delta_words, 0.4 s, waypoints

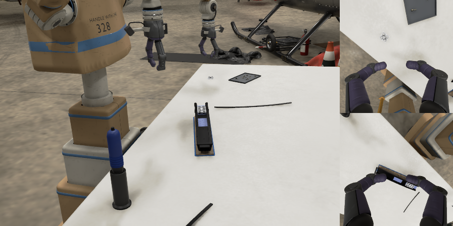R -58 296 1116, -1 100 1, -36 -1 93, 40, tips 0 -29 130, 0 28 131. L 163 433 1793, 0 100 -1, 54 0 -84, 40, tips 0 28 130, 0 -28 131. Base. Camera 558, -2 37 93, 100 6 0

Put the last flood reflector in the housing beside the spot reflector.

R right 0 tipaway 0 open 1t500500500i500500500 L right 10 down 32 away 45 tipaway 1 ccw 35 close 24t500491497i500513495 B500500500
